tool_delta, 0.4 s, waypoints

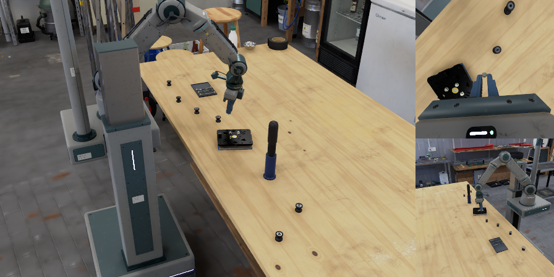R 81 906 1648, -12 98 16, 31 -11 94, 11. Base. Camera 1006, -1 54 84, 100 1 0

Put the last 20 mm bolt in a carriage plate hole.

R441425494505523514489 B500500500
